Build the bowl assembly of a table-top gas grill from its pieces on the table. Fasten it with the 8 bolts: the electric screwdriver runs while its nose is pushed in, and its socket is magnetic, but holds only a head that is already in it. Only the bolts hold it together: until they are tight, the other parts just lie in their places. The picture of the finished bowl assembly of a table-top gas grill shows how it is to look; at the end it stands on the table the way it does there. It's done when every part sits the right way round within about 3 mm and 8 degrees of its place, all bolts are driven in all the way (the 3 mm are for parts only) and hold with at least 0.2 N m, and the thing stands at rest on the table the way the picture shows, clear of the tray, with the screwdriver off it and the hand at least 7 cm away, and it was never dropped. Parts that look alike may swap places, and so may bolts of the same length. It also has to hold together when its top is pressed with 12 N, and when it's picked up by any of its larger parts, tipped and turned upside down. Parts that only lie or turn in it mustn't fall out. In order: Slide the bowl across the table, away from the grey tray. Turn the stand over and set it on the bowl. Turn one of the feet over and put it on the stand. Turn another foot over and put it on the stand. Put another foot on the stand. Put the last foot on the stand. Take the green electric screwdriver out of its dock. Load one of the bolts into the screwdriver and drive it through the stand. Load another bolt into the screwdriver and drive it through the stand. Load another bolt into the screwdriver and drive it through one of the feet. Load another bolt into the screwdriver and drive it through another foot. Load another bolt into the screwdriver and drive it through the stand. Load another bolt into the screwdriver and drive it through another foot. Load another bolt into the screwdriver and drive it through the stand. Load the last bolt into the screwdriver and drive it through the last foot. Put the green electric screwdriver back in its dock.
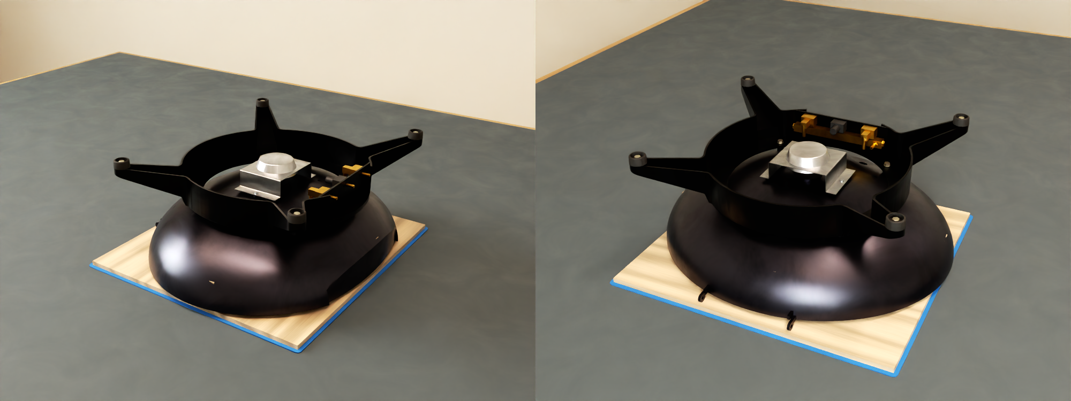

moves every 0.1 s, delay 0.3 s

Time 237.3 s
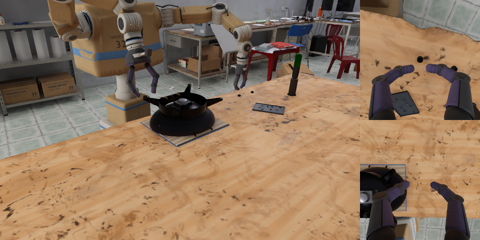C526 R466583471520594472419500442046t500469646i500531647e403497481 L581629603500600500563500578022t500520630i500481631e551532641

L498511500
L499505501
L499501501
hold
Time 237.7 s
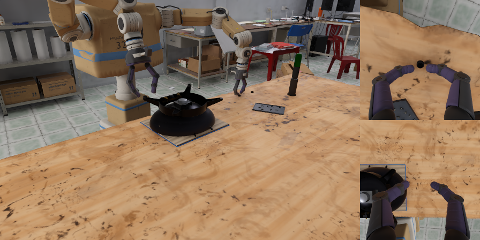C526 R466583471520594472419500442046t500469646i500531647e402498481 L581636603499600500563500578022t500520630i500481631e551537640

L498499500
hold
hold
hold
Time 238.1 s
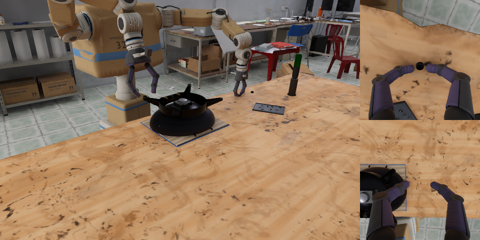C526 R466583471520594472419500442046t500469646i500531647e402498481 L581637603500600500563500578022t500520630i500481631e551538639

hold
L498500501
L498501500
L499501500
L499501499
L499501500
L499498500
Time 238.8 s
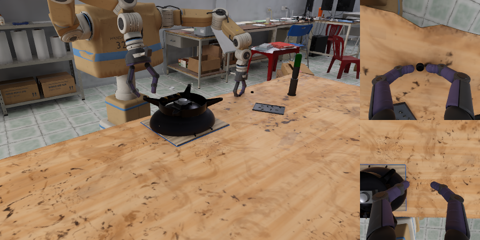C526 R466583471520594472419500442046t500469646i500531647e402498481 L581638603500600500563500578022t500520630i500481631e551539639

hold
hold
hold
hold
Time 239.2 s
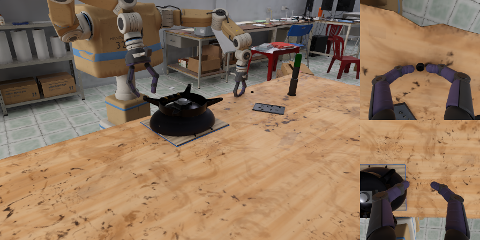C526 R466583471520594472419500442046t500469646i500531647e402498481 L581638603500600500563500578022t500520630i500481630e551539639

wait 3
L497499500
Lt500494500i500505500
hold
Li500505500
Lt500500501i500505500
Lt500501499i500502499
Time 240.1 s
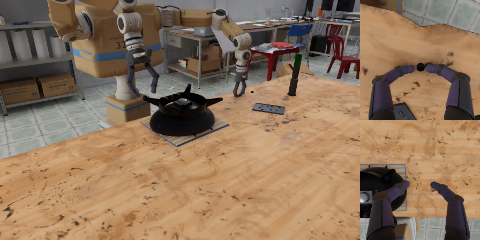C526 R466583471520594472419500442046t500469646i500531647e402498481 L581639603500600500563500578020t500518630i500482630e551539639

Lt500501499
Li500500499
Lt500498500i500502500
hold
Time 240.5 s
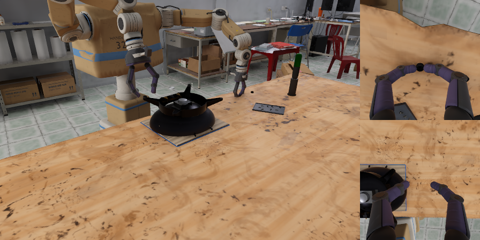C526 R466583471520594472419500442046t500469646i500531647e402498481 L581638603500600500563500578013t500516630i500486631e551539639

hold
hold
Li500502499
hold
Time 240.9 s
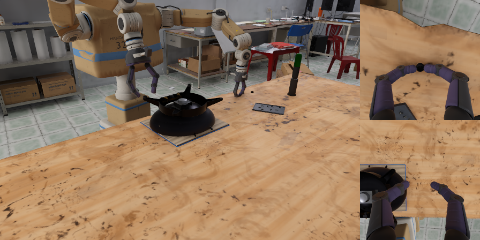C526 R466583471520594472419500442046t500469646i500531647e402498481 L581639603500600500563500578013t500516630i500486631e551539639

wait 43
L499495500
L499491501
L498486499
L497481497
L495477491500502500500
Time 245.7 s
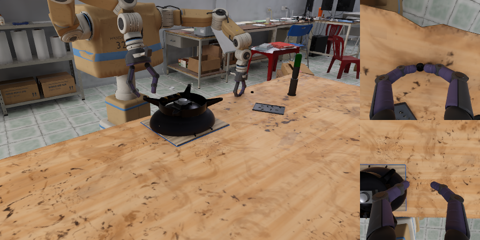C526 R466583471520594472419500442046t500469646i500531647e402498481 L581638603500600500563500578013t500516630i500486630e551539639

L492475485499504500500
L487477476499507499500
L483481469498508499500
L480481462498510500500
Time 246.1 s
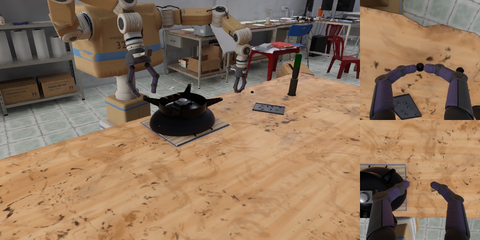C526 R466583471520594472419500442046t500469646i500531647e402498481 L580631601500600499564501577013t500516630i500486630e551535640

L480482460498511500500
L481481459498511499500
L480482460497510499500
L479482459497510500500e493489470
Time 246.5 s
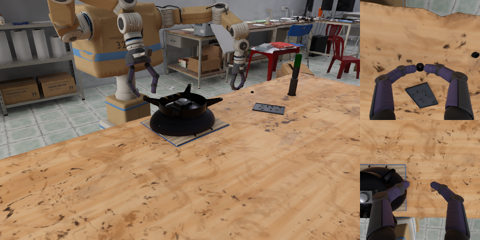C526 R466583471520594472419500442046t500469646i500531647e402498481 L574624590501600497571502570013t500516630i500486630e551531636

L479484460498511500500
L481483460498511499500
L482483461497510499500
L481484461497510499500
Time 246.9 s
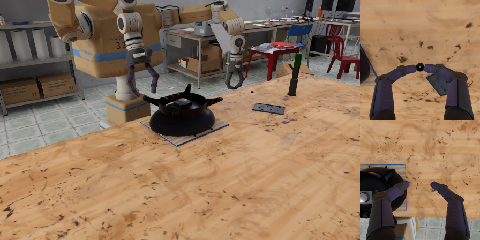C526 R466583471520594472419500442046t500469646i500531647e402498481 L567617573501600494581503559013t500516630i500486630e549527625

L480484461497511498500
L480484461497511498500
L479484460497511498500
L480484460497510498500i500501500
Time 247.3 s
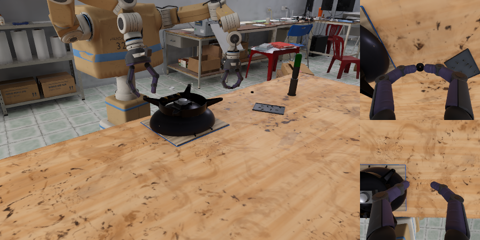C526 R466583471520594472419500442046t500469646i500531647e402498481 L559611556501600490589504546013t500516630i500486630e545524613

L481484461498510498500
L482484462498510498500
L481485462497510498500i500502499
L481488465497510498500
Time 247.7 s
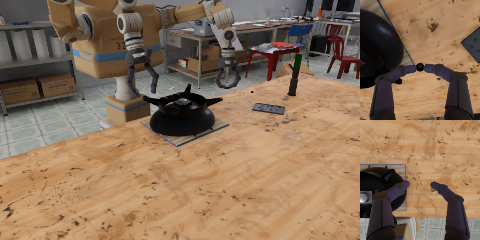C526 R466583471520594472419500442046t500469646i500531647e402498481 L550604537502599486595503530013t500515630i500486631e538521601

L484494471498508498500
L489502480498505499500
L494509489499503499500
L497511496499502499500
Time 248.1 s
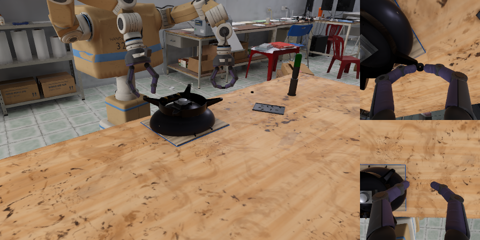C526 R465583471520594472419500442046t500469646i500531647e402498481 L543599522502599484599501516013t500515630i500486631e526520588

L499509500
L500505502
L500502502
hold
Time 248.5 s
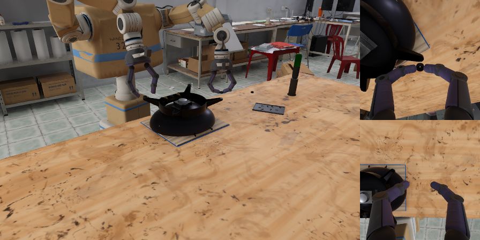C526 R465583471520594472419500442046t500469646i500531647e402498481 L540603517502598483599500512013t500515630i500486631e520524582

hold
hold
hold
hold
hold
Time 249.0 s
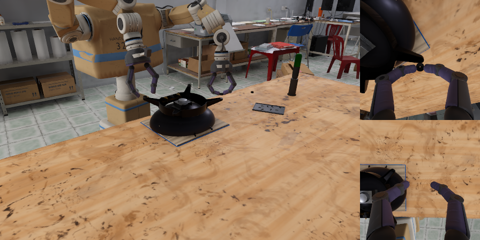C526 R465583471520594472419500442046t500469646i500531647e402498481 L540604517502598482599500512013t500515630i500486631e521525582

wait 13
L499500503
L499503504
L499506505
L499506505
L500505504
L499503503
L499502503
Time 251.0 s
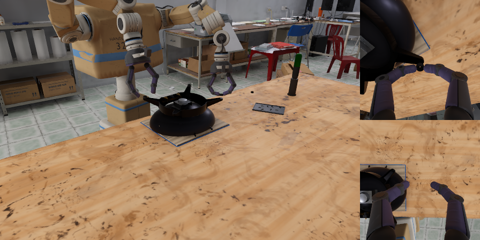C526 R465583471520594472419500442046t500469646i500531647e402498481 L540605517502598482599500512013t500515630i500486631e521525582

L499502503
hold
hold
L499499502i500501500
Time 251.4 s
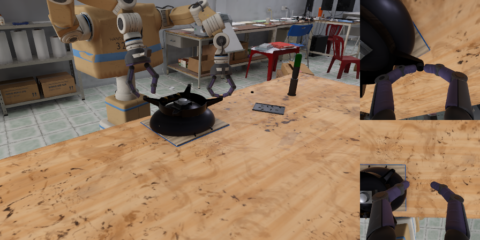C526 R465583471520594472419500442046t500469646i500531647e402498481 L540607518502598482599500512013t500515630i500486631e522526583

Lt500501500i500499500
Lt500503500i500497500
Lt500504500i500496500
hold
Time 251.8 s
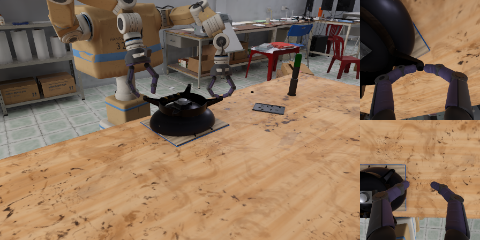C526 R465583471520594472419500442046t500469646i500531647e402498481 L541608518502598482599500512013t500515630i500486631e522527583

hold
Li500499500
hold
hold
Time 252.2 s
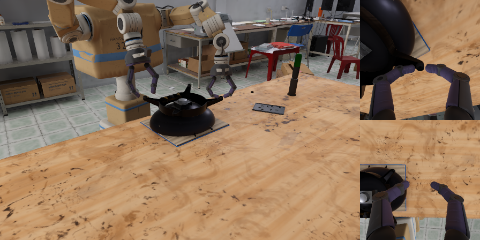C526 R465583471520594472419500442046t500469646i500531647e402498481 L541608518502598482599500512021t500519630i500482631e522527582

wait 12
L499497502
L499494502
L499491503
L500484503
L500475503
L499469502
L499468502e488484495
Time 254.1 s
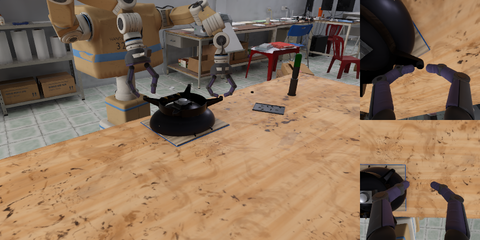C526 R465583471520594472419500442046t500469646i500531647e402498481 L540607518502598482599500512022t500520630i500481631e522526583

L500476502501500501500
hold
L499502503
L500506503
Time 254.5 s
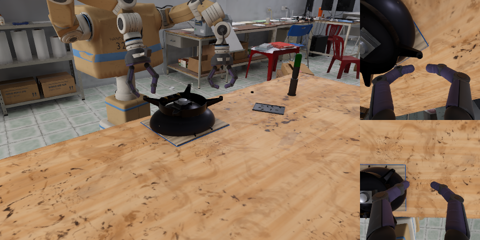C526 R465583471520594472419500442046t500469646i500531647e402498481 L541596517502598482599500512022t500520630i500481631e520520583

L499506503
L499503503
hold
hold
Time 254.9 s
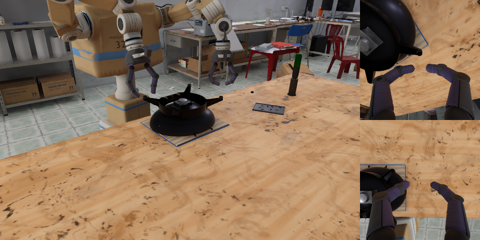C526 R465583471520594472419500442046t500469646i500531647e403497481 L541594517501599483599501512022t500520630i500481631e519519581

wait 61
L500499504
L502500508
L506502514
L512504523501499500500
L516507530501498501500
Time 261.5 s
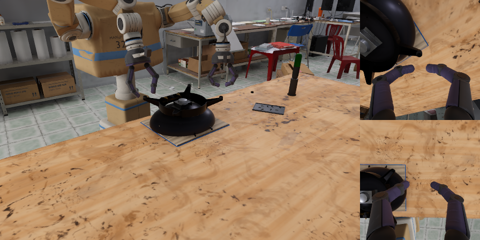C526 R465583471520594472419500442046t500469646i500531647e402497481 L541595517501599483599501512022t500520630i500481631e519520581

L520508537501497501500
L522509542502497501500e527499531
L524509543502497501500
L525509543502497501500
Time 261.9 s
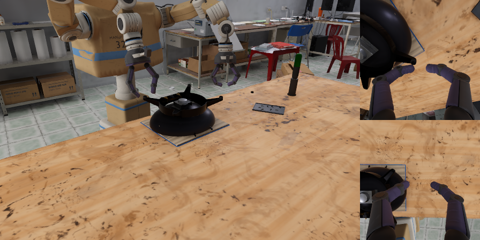C526 R465583471520594472419500442046t500469646i500531647e402497481 L546597525501599484599501513022t500520630i500481631e527519588

L523507542502497501500
L522507542503497500500
L523508542503497500500
L524509543502497501500
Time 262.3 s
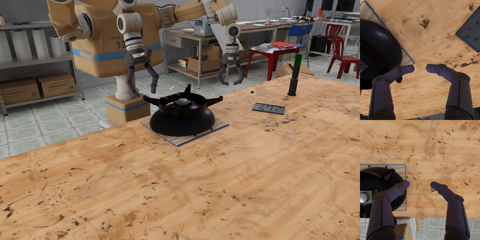C526 R465583471520594472419500442046t500469646i500531647e402497481 L556601541501599486598501517022t500520630i500481631e538519602

L525509542502497501500
L525509541502497500500
L523509541503497500500
L523509543503497500500
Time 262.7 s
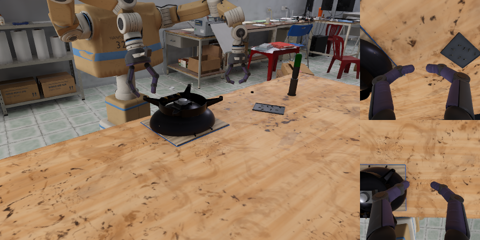C526 R466583471520594472419500442046t500469646i500531647e402497481 L566605558501599489598502522022t500520630i500481631e545520615

L524508543502497500500
L524508542502497500500
L523509541502497500500
L523509540503496500500
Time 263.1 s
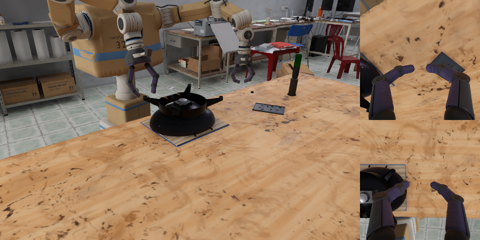C526 R466583471520594472419500442046t500469646i500531647e402497481 L576610575500600492597502526022t500520630i500481631e548522625

L523508539502496500500
L524507540502497500500
L523508541502497500500
L522508539503497499500
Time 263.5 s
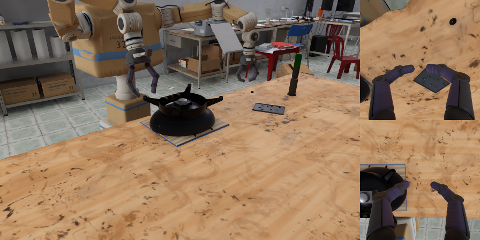C526 R466583471520594472419500442046t500469646i500531647e402497481 L587614592500600495595502530022t500520630i500481631e550525632

L519510535502498499500e501520494
L515513529502498499500
L509516520
L505514512501499499500
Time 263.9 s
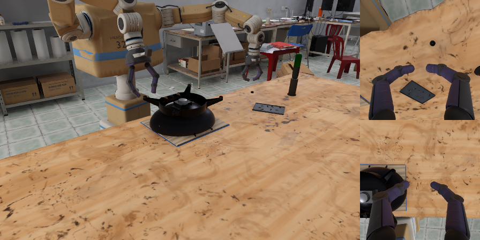C526 R466583471520594472419500442046t500469646i500531647e402497481 L597618608499600498594501534022t500520630i500481631e551529634

L501511506
L499507502
hold
hold
